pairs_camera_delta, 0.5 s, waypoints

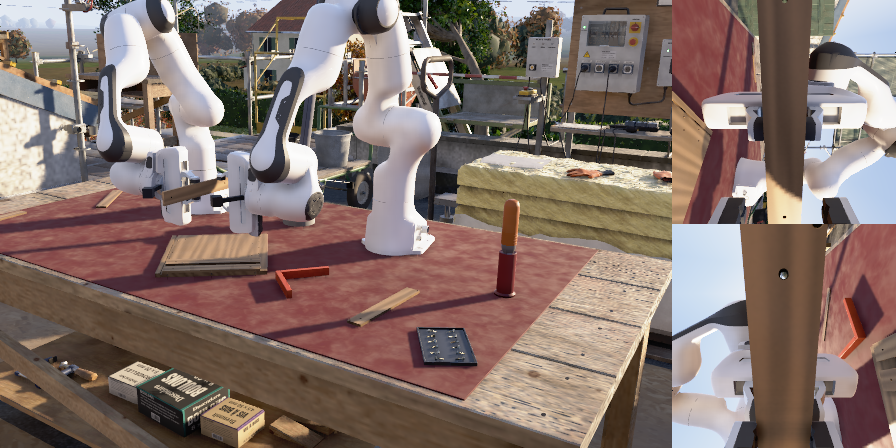R -353 -88 1689, 84 16 -52, -1 96 28, 33. L -284 -85 1685, -84 -16 52, 1 -96 -28, 50. Camera 1341, 1 -96 -28

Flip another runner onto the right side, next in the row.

R: position x=+0 y=+0 z=+0 grip=-9 | L: position x=-30 y=-7 z=+20
